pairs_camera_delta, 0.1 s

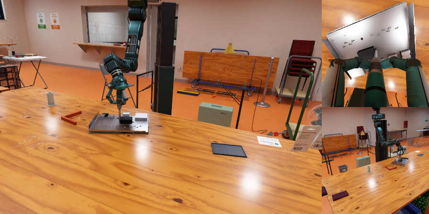R -230 -16 1115, -4 94 34, -69 -27 67, 24, tips 0 -20 136, 18 11 136, -17 10 136. Base. Camera 494, 5 -94 -34

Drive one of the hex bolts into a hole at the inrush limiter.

position x=+0 y=-1 z=+0 rotation rx=-0.1 ry=+0.0 rz=-0.2 grip=-15 thumb thumb_x=+0 thumb_y=+10 thumb_z=-6 index index_x=-23 index_y=-6 index_z=-18 middle middle_x=+22 middle_y=-11 middle_z=-19 | base forward=+0 left=+0 turn_left=+0.0
